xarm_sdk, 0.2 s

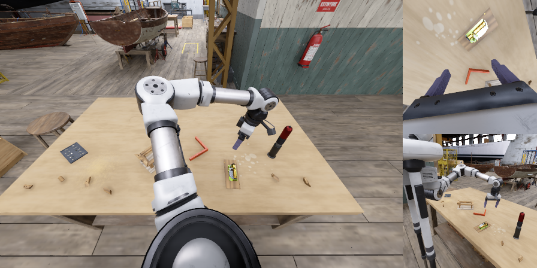R 667 -176 208, 3 21 -98, -87 48 8, 96. Base. Head 0 46. Camera 251 0 680, 69 0 -72, 0 -100 0
arm.set_servo_cartesian([666.7, -176.5, 207.5, 175.4, 11.3, -119.8])
arm.set_gripper_position(739)
base.move(0.0, 0.0, 0.0)
head.move(-0.1, 46.1)

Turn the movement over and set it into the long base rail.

arm.set_servo_cartesian([651.6, -178.2, 192.6, 174.2, 18.3, -114.1])
arm.set_gripper_position(850)
